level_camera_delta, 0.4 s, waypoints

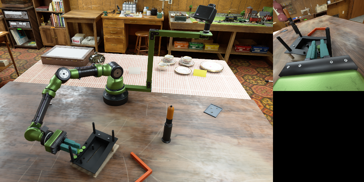R -252 680 567, 95 13 -27, -28 5 -96, 16. Camera 1515, 1 55 84, 100 -2 0

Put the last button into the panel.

R500503501498500504499
